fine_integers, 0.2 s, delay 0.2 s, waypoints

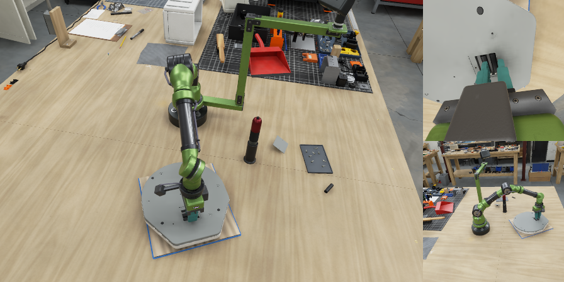R 518 135 61, 0 -1 -100, 89 46 0, 18. Camera 1027 251 896, -71 -10 -70, -18 98 5
51839,13478,6132,16373,26756,-81,1845

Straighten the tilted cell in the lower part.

51631,13361,6398,16360,26753,-35,45
